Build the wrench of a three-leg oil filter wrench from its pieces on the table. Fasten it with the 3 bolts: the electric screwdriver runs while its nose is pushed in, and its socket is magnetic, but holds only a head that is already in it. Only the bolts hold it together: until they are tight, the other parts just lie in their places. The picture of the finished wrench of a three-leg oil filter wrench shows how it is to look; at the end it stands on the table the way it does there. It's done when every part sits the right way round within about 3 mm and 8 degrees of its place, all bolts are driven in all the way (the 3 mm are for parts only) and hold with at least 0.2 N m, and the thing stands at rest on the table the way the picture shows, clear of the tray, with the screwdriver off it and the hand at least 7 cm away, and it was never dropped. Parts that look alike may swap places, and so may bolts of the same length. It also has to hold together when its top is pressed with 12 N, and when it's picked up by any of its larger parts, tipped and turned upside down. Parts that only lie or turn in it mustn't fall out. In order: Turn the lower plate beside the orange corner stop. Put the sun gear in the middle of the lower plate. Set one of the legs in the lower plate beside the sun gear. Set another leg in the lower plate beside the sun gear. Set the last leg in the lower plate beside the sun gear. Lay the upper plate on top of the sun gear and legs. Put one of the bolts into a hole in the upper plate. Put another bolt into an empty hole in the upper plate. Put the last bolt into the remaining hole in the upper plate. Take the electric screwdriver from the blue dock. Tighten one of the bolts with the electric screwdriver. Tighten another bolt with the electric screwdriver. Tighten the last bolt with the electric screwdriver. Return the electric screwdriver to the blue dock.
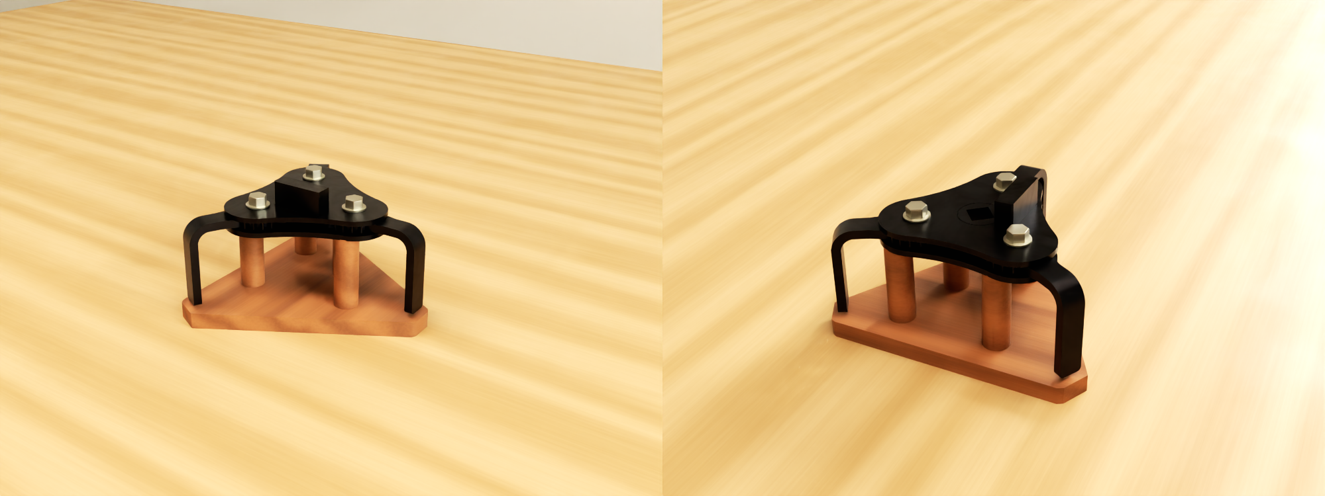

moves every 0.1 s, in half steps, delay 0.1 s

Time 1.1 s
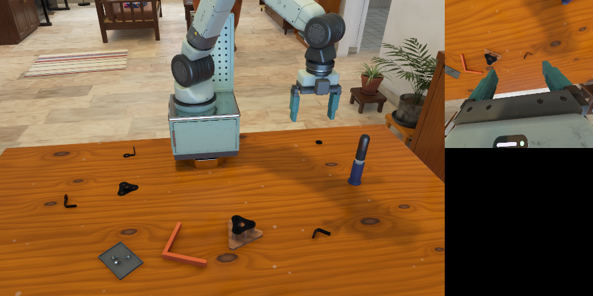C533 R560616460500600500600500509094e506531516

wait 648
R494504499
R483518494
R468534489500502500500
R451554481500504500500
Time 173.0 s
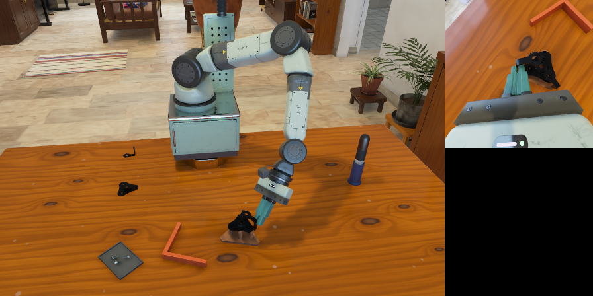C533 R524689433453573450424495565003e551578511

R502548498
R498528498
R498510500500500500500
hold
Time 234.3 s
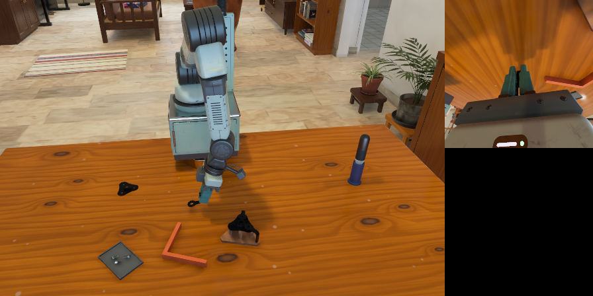C533 R483694469475597506514510402010e488559475

R523486499524490448500
R525488499524490446500
R528488502524490438500
R531488501526490432500
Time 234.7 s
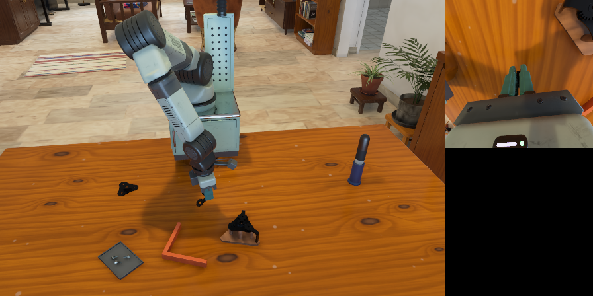C533 R488691469512597523527519406010e449562475

R533488499525488424500
R539488501526488414500e348692554
R541490501525490405500
R543494501524494403500
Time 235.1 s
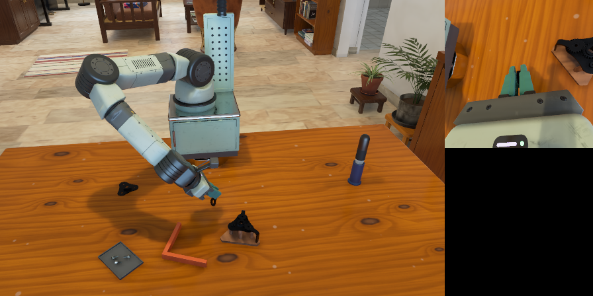C533 R495688470558570542545515412010e412593484

R536502502521496415500
R524516501513498443500
R513528499506500473500
R500528498502500492500
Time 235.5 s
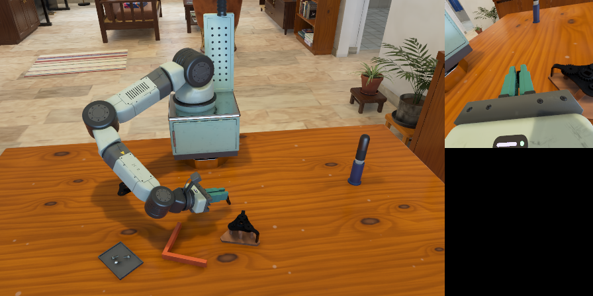C533 R501690470582528550551500414010e404633493

R493526496497500503500
R489522493494500509500
R488520491493500511500
R488520491493500513500
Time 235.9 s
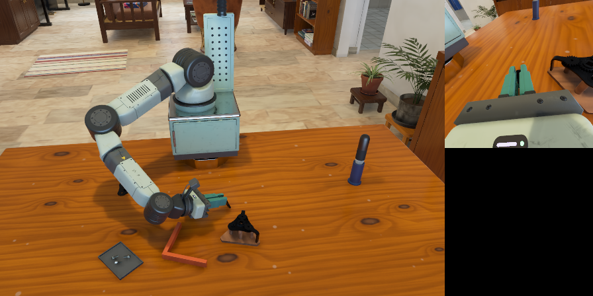C533 R499695468582531549552500414010e405636494

R489520493493500513500
R491522496493500511500
R495520497496500509509
hold
